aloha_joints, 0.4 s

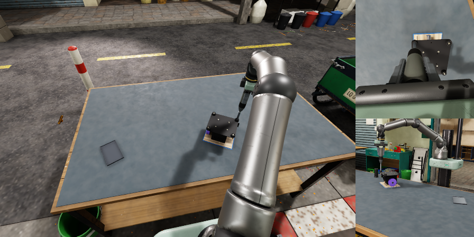R joints 33 54 8 54 -7 72 -87, 632 -341 278, 1 0 -100, -87 50 -1, 35. Torso joints 587. Base. Camera 11 136 841, 69 -13 -71, -18 -98 0
[0.584, 0.935, 0.138, 0.948, -0.119, 1.260, -1.514, 0.32, 0.587, 0.000, 0.000, 0.000]

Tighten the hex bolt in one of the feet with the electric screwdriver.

[0.586, 0.943, 0.140, 0.953, -0.116, 1.254, -1.515, 0.24, 0.587, 0.000, 0.000, 0.000]
